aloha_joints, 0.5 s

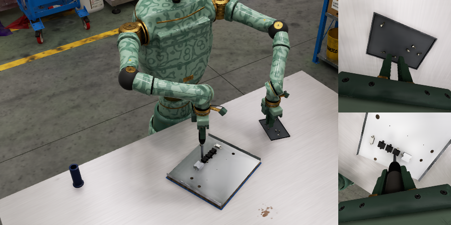R joints 96 33 -100 87 -119 95 -33, 530 -172 174, -1 1 -100, 86 -51 -1, 29. L joints 90 30 -118 77 -108 68 -70, 529 212 38, 0 0 -100, 98 -18 0, 15. Torso joints 328. Base. Camera 1606 -897 1380, -68 36 -64, 51 86 -5
[1.574, 0.526, -2.058, 1.349, -1.884, 1.189, -1.226, 0.14, 1.674, 0.573, -1.741, 1.527, -2.078, 1.656, -0.581, 0.27, 0.328, 0.000, 0.000, 0.000]

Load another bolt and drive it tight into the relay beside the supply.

[1.574, 0.526, -2.058, 1.349, -1.884, 1.189, -1.227, 0.14, 1.664, 0.572, -1.743, 1.521, -2.081, 1.646, -0.580, 0.00, 0.329, 0.000, 0.000, 0.000]
